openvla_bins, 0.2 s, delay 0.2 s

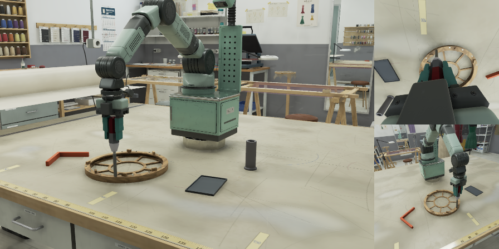R -243 36 1231, 0 98 21, -94 -7 33, 32. Camera 465, 0 -98 -22

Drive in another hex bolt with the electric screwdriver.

128 129 128 128 128 128 0
